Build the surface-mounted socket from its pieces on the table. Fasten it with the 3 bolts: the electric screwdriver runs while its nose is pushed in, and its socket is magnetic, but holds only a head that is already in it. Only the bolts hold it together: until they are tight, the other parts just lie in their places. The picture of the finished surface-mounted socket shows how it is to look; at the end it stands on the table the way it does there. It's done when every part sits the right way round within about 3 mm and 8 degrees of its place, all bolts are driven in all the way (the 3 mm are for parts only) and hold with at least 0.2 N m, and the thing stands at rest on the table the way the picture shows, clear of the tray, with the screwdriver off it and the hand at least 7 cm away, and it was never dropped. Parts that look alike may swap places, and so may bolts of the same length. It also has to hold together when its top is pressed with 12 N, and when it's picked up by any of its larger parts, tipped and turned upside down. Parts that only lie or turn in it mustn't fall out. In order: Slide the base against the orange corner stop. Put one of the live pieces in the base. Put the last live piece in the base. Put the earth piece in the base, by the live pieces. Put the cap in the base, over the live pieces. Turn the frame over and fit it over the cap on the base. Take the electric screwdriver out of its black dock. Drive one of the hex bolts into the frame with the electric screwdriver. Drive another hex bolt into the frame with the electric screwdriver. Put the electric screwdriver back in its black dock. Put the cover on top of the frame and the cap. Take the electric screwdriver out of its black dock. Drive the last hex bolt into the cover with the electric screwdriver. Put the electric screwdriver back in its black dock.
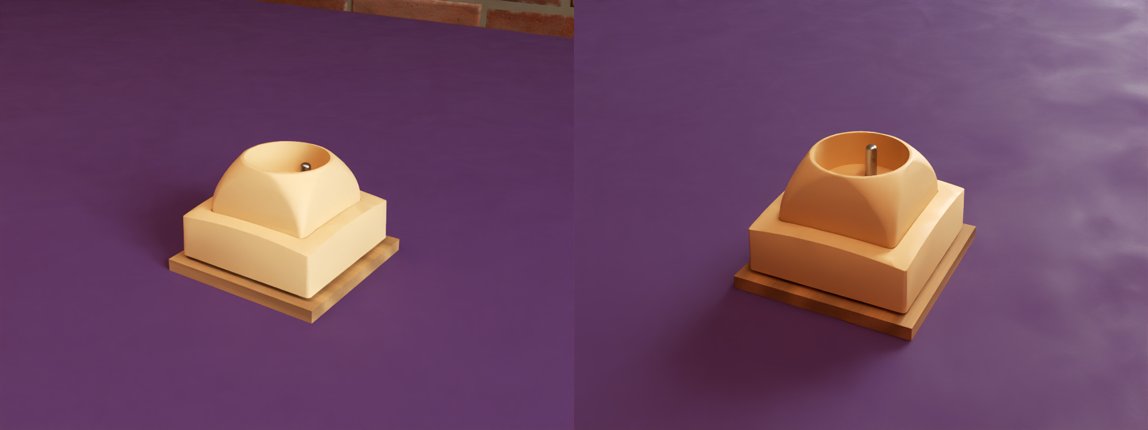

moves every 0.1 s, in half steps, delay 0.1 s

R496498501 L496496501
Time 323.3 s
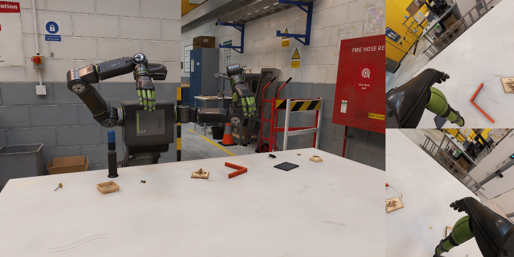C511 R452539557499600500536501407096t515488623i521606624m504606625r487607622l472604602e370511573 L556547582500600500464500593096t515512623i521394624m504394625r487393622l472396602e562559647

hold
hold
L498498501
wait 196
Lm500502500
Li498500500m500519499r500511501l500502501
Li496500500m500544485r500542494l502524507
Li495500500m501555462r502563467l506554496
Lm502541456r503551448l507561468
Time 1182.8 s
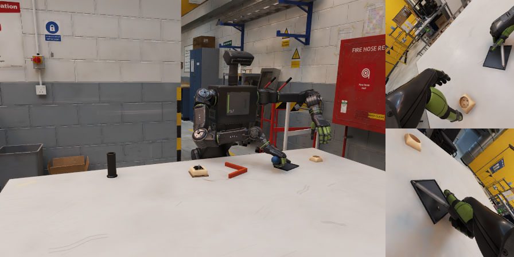C511 R608620585507599486592488462000t568595579i521533578m506527567r489525562l472539574e513588627 L670588625501600500489500599085t515503625i521403625m504403625r488402622l472403606e696538720

R504504511
hold
R503504509
R503504509
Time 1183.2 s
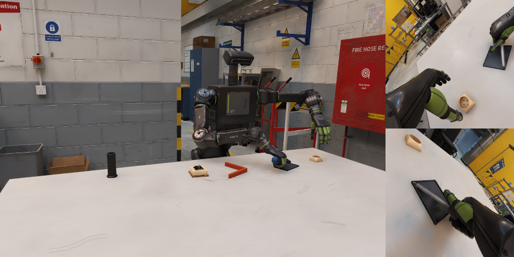C511 R608620585507599486592488463000t568595579i521533578m506527567r489525562l472539574e513588627 L670588625501600500489500599085t515503625i521403625m504403625r488402622l472403606e696538720

R502504510i500499495
hold
R500498504
R496490500
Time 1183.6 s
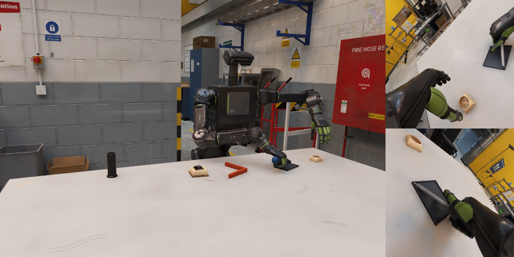C511 R608620585507599486592488463000t568595579i521533578m506527567r489524562l472539574e513588627 L670588625501600500489500599085t515503625i521403625m504403625r488402622l472403606e696538721

R493486494
R492484490
R490478485
R489472483
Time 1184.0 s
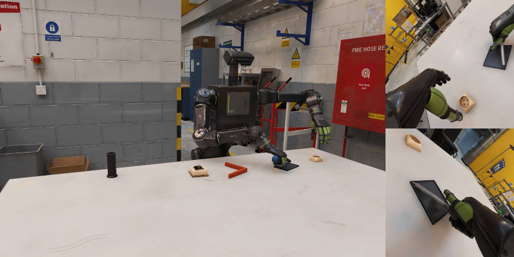C511 R608618584506599485592489463000t568595579i521533578m506527567r489524562l472539574e513586625 L670588625501600500489500599085t515503625i521403625m504403625r488402622l472403606e696538721

R481474477
R469478475
R474484482
hold
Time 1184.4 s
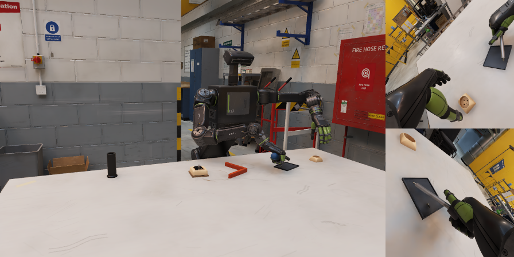C511 R603614578506599485592489463000t568595579i521533578m506527567r489524562l472539574e510584624 L670588625501600500489500599085t515503625i521403625m504403625r488402622l472403606e696538720

hold
hold
hold
hold
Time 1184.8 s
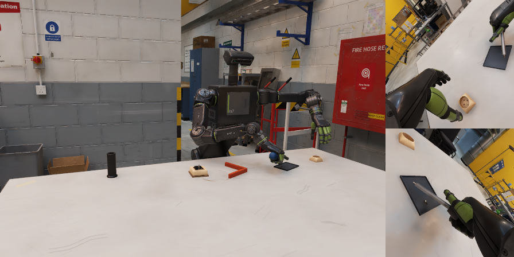C511 R603614578506599485592489463000t568595579i521533578m506527567r489524562l472539574e510584624 L670588625501600500489500599085t515503625i521403625m504403625r488402622l472403606e696538721

hold
hold
hold
hold
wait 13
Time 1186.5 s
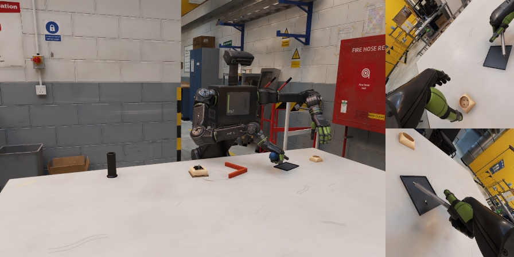C511 R603614578506599485592489463000t568595579i521533578m506527567r489524562l472539574e510584624 L670588625501600500489500599085t515503625i521403625m504403625r488402622l472403606e696538721

hold
hold
hold
hold
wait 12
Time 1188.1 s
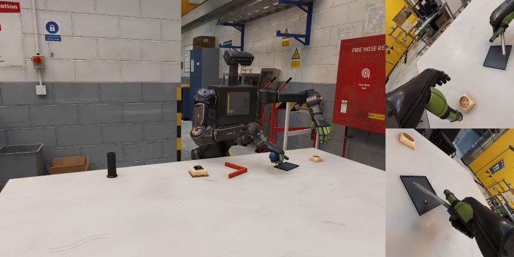C511 R603614578506599485592489463000t568595579i521533578m506527567r489524562l472539574e510584624 L670588625501600500489500599085t515503625i521403625m504403625r488402622l472403606e696538721

hold
hold
hold
hold
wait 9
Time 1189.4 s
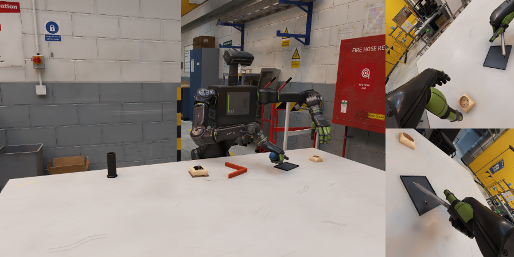C511 R603614578506599485592489463000t568595579i521533578m506527567r489524562l472539574e510584624 L670588625501600500489500599085t515503625i521403625m504403625r488402622l472403606e696538721

hold
hold
hold
hold
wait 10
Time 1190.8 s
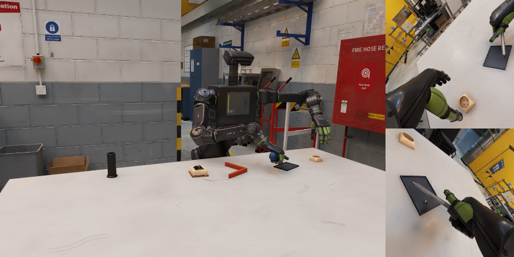C511 R603614578506599485592489463000t568595579i521533578m506527567r489524562l472539574e510584624 L670588625501600500489500599085t515503625i521403625m504403625r488402622l472403606e696538721

hold
hold
hold
hold
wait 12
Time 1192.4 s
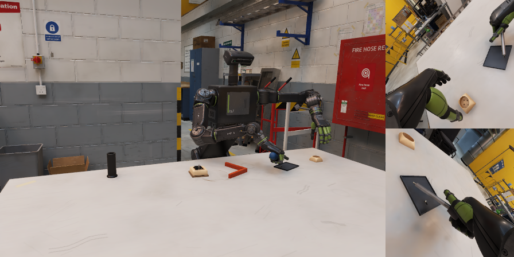C511 R603614578506599485592489463000t568595579i521533578m506527567r489524562l472539574e510584624 L670588625501600500489500599085t515503625i521403625m504403625r488402622l472403606e696538721

hold
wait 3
R498494501 L496498500
R497490503496500501500 L486500492498504501500
R498482505489498504500e495490493 L474502482495510504500
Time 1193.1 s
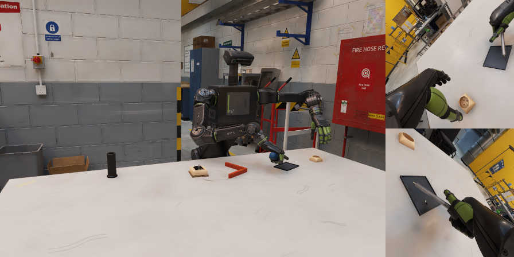C511 R603613578505599484593489464000t568595579i521533578m506527567r489524562l472539574e510584624 L669588624500600499490501600085t515503625i521403625m504403625r488402622l472403606e696538720

R497472510481496507500 L453502466490518508500
R499464513476494511500 L437504451487526511500
R499458515471492513500 L428508444485530512500
R499454515469492514500 L424512445483530513500
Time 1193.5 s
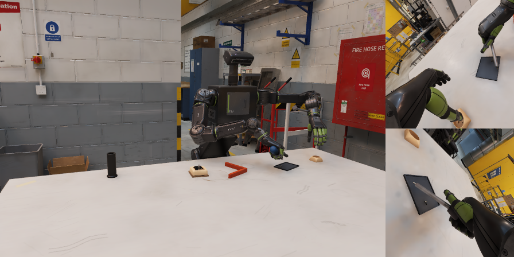C511 R603606580499594467595490470000t568595579i521533578m506527567r489524562l472539574e509581622 L657590614492599492508509599085t515503625i521403625m504403625r488402622l472403606e695541712

R497456516469492514500 L423512443481532513500
R498456518469492514500 L426512440481532513500e480520441
R498456518470492516500 L426512438483532513500
R500456517468492516500 L424512439483530513500
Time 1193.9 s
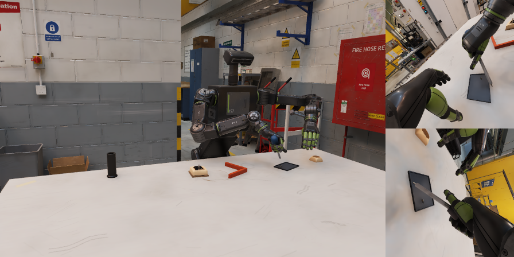C511 R602597582492583445597494477000t568595579i521533578m506527567r489524562l472539574e510578620 L640593601479596483530522593085t515503625i521403625m504403625r488402622l472403606e691546699

R500460517467492514500 L424512439483530513500
R499458515469492514500 L426512438483532513500
R497458516469492514500 L428512439483530513500
R497460516469492514500 L432512444485528512500
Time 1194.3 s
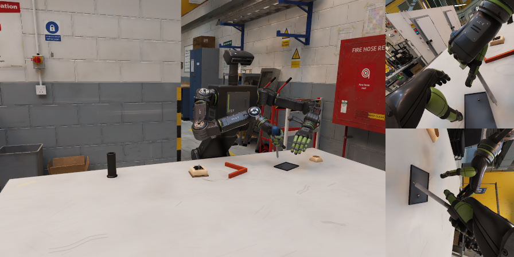C511 R602588585488566426599500484000t568595579i521533578m506527567r489524562l472539574e511575618 L624596587466592479547536581085t515503625i521403625m504403625r488402622l472403606e681557685

R497458516469492514500 L448510457488520509500
R497458516470492516500 L467504474491514505500
R500458517470492516500 L485500488494506502500
R500460517469492514500
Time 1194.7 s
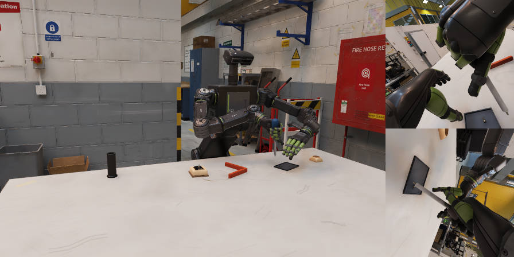C511 R602579587487545412599508490000t568595579i521533578m506527567r489524562l472539574e513571617 L616598580459588478554543572085t515503625i521403625m504403625r488402622l472403606e673564678

R499462515471492513500 L499496503
R497466514474494512500
R495472510480496510500
R496480508488496507500
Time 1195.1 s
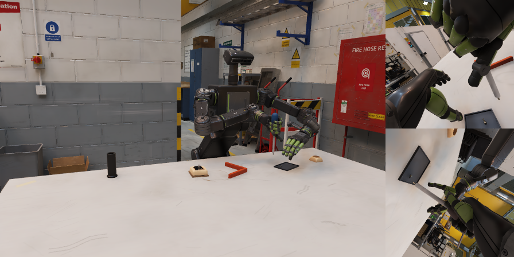C511 R602572589489526404599515492000t568595579i521533578m506527567r489524562l472539574e514568615 L616598580459588478554543572085t515503625i521403625m504403625r488402622l472403606e673564678

hold
R499494503
hold
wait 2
B500496500
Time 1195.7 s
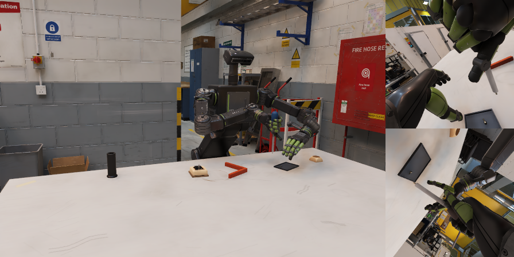C511 R602570590489523403598516493000t568595579i521533578m506527567r489524562l472539574e514567615 L616598580459588478554543572085t515503625i521403625m504403625r488402622l472403606e673564678

B500489500
B500479500
B500470499
B500461499
